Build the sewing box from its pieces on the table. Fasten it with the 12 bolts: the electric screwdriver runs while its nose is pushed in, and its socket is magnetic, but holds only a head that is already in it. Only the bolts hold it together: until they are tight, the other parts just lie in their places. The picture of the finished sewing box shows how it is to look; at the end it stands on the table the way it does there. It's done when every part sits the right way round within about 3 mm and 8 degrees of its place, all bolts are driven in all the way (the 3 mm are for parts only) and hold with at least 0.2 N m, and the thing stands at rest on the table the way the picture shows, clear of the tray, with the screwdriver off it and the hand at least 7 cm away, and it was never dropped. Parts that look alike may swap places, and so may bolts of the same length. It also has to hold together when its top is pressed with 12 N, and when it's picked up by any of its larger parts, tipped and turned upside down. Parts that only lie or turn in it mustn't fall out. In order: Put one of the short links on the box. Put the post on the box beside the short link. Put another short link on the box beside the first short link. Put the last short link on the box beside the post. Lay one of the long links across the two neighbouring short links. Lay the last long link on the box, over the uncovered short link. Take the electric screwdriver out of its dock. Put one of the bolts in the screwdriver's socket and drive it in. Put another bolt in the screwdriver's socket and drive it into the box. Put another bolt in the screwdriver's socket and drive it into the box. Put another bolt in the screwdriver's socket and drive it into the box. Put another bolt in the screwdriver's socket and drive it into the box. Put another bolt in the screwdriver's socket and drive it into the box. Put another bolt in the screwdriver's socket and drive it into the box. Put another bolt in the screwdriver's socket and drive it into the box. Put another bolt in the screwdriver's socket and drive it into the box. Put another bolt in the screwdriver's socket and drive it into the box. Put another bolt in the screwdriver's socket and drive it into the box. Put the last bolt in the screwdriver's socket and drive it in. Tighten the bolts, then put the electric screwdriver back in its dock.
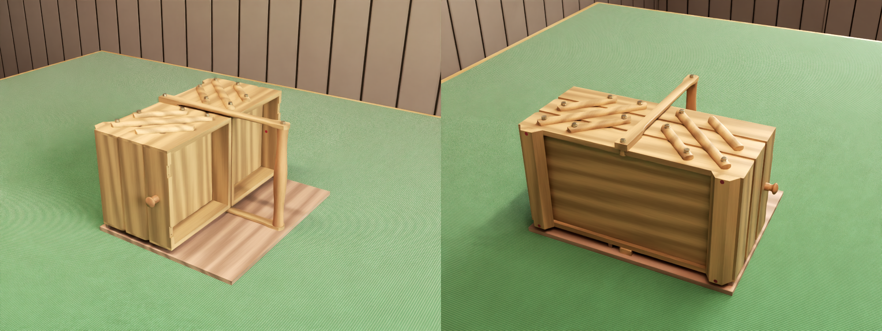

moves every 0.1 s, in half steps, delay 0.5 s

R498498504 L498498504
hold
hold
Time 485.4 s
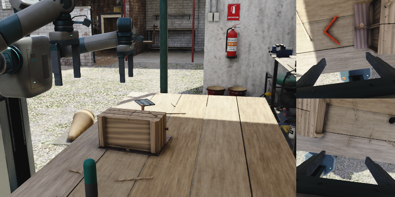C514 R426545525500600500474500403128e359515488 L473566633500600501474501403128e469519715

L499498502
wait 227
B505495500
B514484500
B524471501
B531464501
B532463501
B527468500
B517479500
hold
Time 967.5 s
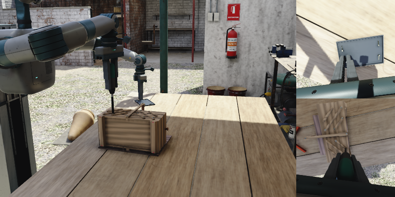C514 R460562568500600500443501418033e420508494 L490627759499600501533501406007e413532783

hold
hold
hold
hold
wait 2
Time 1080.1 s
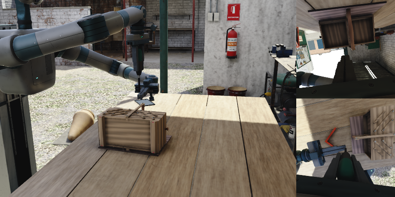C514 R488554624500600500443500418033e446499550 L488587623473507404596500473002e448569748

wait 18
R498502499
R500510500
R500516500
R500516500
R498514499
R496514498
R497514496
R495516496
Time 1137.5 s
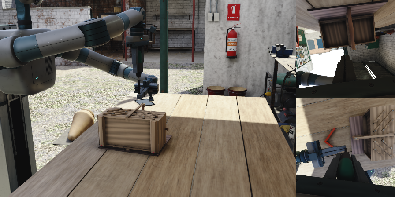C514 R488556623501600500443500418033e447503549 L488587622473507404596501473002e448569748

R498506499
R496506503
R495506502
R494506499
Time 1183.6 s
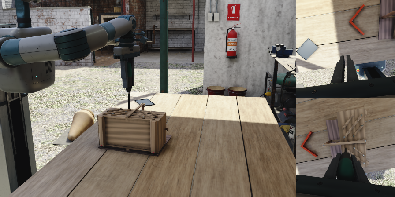C514 R477565585500600500443500418033e434511512 L476563678499600501473501404007e454520756

Re505530503
hold
R496488498e501502503
R497468496e495462502
R490460475
R480464450
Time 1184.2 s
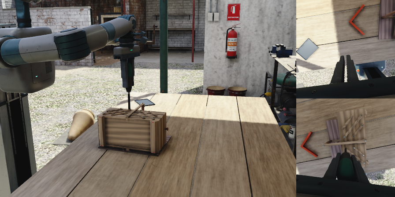C514 R477565585500600500443500418033e434511512 L476563678499600501473501404007e454520756

R476484439
R478506445
R486514464
R492510480
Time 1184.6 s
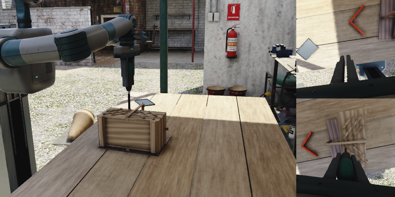C514 R477562584500600500443500418033e434509512 L476563678499600501474501404007e454520756

hold
hold
hold
hold
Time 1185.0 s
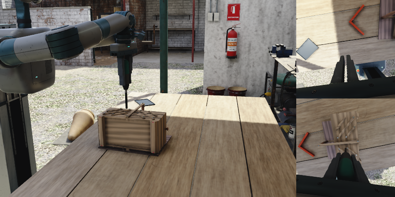C514 R474561575500600500442500418033e429509504 L476563678499600501473501404007e454520756

hold
hold
hold
hold
hold
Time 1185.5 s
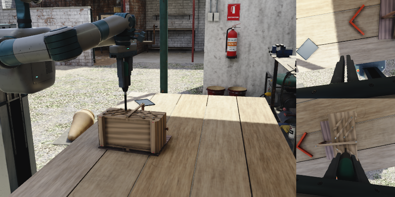C514 R474562574500600500443500418033e428509504 L476563678499600501473501404007e454520756

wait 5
R497500501
R497508501
R497514501
R496518500
R496516498
hold
R496508498
hold
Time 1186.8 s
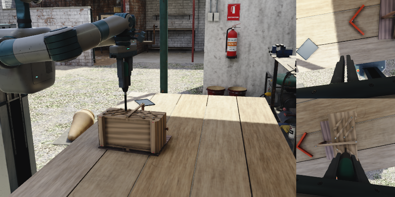C514 R474563575500600500443500418033e429510504 L476563678499600501473501404007e454520756

hold
hold
R498506499
hold
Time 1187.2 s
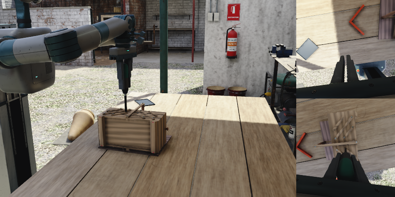C514 R473564575500600500443500418033e429511504 L476563678499600501473501404007e454520756

hold
hold
hold
hold
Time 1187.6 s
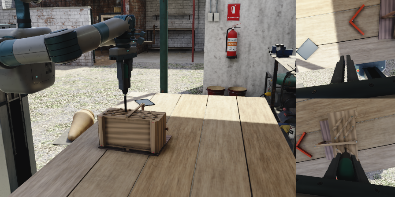C514 R473564575500600500443500418033e429511504 L476563678499600501473501404007e454520756

hold
hold
Re506534501
hold
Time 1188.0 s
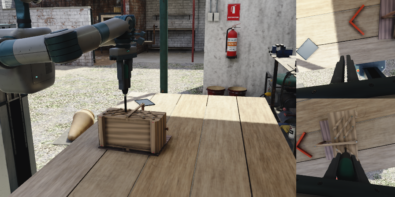C514 R473564575500600500442500418033e429511504 L476563678499600501473501404007e454520756

R499492497e504510502
R502468496e497464501
R520456490
R553460479
R569482471
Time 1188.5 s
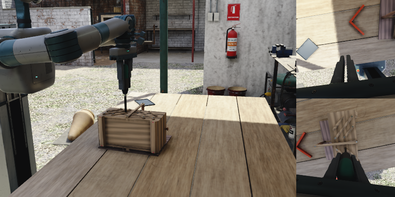C514 R473564575500600500443500418033e429513504 L476563678499600501473501404007e454519756

R569506471
R553516479
R528512487
hold
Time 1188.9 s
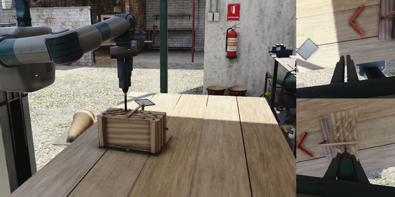C514 R477560574500600500443500418033e429508505 L476563678499600501473501404007e453519756

hold
hold
hold
hold
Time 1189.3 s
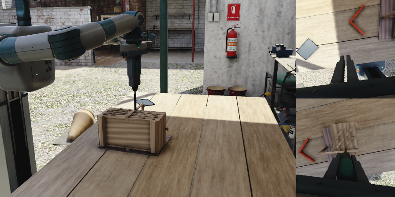C514 R487561570499600500442500418033e431510507 L476563678499600501473501404007e453519756

hold
hold
hold
hold
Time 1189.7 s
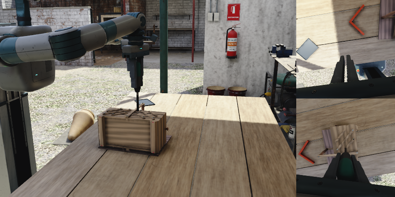C514 R487562570500600500443500418033e431510507 L476563678499600501473501404007e453519756

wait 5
R496500498
R496508498
R496514498
R496518498
R496518498
hold
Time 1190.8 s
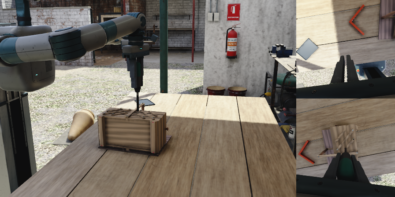C514 R487562570500600500443500418033e431510507 L476563678499600501473501404007e453519756

hold
R498506499
hold
R498504499
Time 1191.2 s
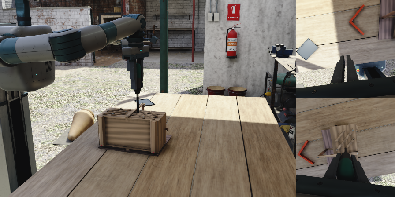C514 R487564570500600500442500418033e431511507 L476563678499600501473501404007e453519756

R498506499
hold
hold
hold
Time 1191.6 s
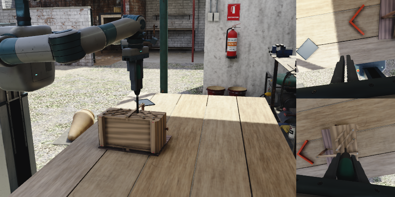C514 R487564570500600500443500418033e431511507 L476563678499600501473501404007e453519756

hold
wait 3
Re504524502
R498506499
R498502499
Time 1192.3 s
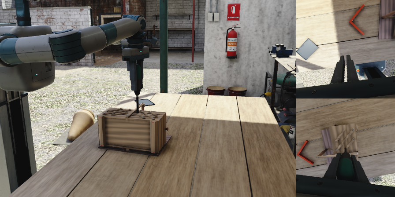C514 R487564570500600500443500418033e431511507 L476563678499600501473501404007e453519756

R498486499e500486500
R499470493e496460500 Le501502498
R507464477
R516464457
R523474438
R527490431
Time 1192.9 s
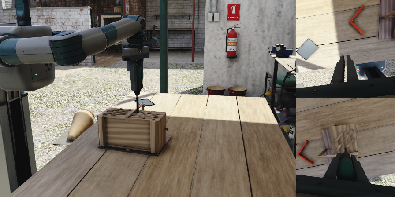C514 R487564570500600500442500418033e432513507 L476563678499600501473501404007e453519756

R523508440
R516516457
R510514476
hold
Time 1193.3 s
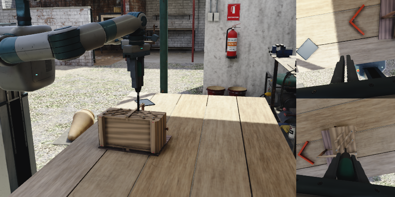C514 R488560566500600500443500418033e430508505 L476563678499600501473501404007e453519756

hold
hold
hold
hold
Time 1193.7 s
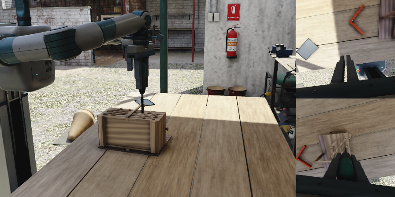C514 R493562556500600500442500418033e428509503 L476563678499600501473501404007e453519756

hold
hold
hold
hold
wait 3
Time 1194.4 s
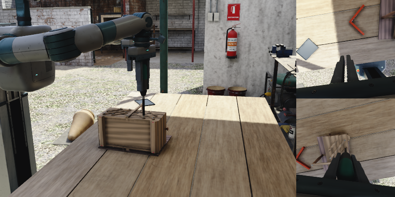C514 R493562556500600500443500418033e428510503 L476563678499600501473501404007e453519756

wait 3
R496500498
R496508498
R496514498
R496518498
R496516498
R496514498
hold
R498508499
hold
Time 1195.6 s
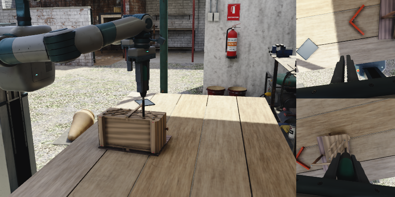C514 R493564556500600500443500418033e428511502 L476563678499600501473501404007e453519756

R498508499
hold
hold
hold
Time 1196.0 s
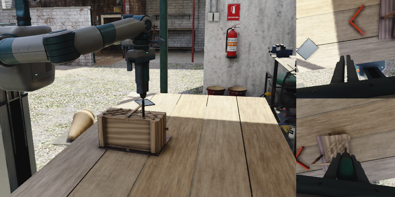C514 R493565556500600500443500418033e428511502 L476563678499600501473501404007e453519756

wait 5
Re504522502
hold
hold
hold
hold
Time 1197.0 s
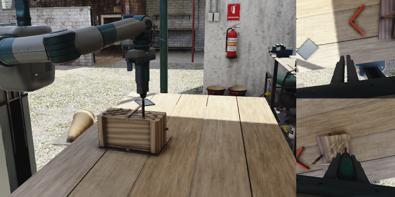C514 R493565556500600500443500418033e428511503 L476563678499600501473501404007e453519756

R497498496
R496474494
R493454479500502500500e488458492
R483442447500508500500
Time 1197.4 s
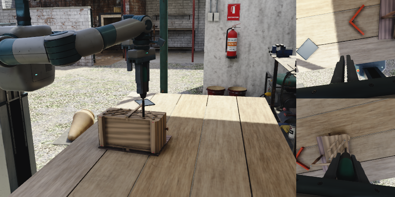C514 R493565556500600500443500418033e428513503 L476563678499600501473501404007e453519756

R473440414498512499500e454450453
R462462386500516500500
R458482371500518500500
R459498365500518500500
R461502365500518500500
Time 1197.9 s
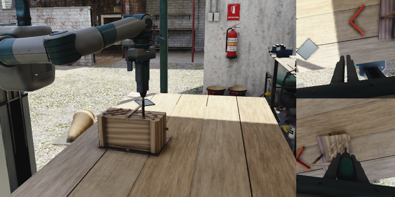C514 R492560554500600500442500419033e427508501 L476563678499600501473501404007e453518756

R461502365500518500500
R460500367498518499500
R458498366498518499500
R458498366498518499500
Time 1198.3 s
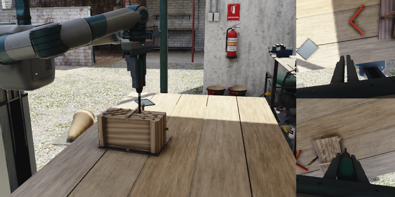C514 R487556537500600500435500424033e416506490 L476563678499600501473501404007e453518756

R458500366500518500500
R458502366500518500500e439504466
R458502366498518499500
R458500366498520499500
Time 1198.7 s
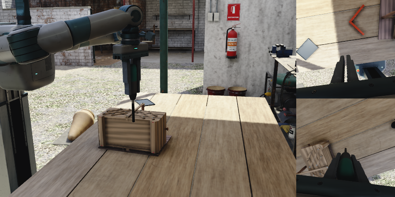C514 R482556516500600500428500431033e404508480 L476563678499600501473501404007e453518756

R458500366498520499500
R458502366497518501500
R458502366497518501500
R458502366498518499500
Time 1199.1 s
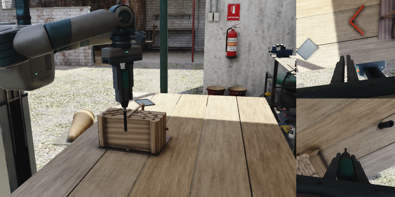C514 R475557494500600500421500438033e393509473 L476563678499600501473501404007e453519756

R458502366498518499500e474498490
R458504366498518499500
R460506367498518499500
R461518374498518499500
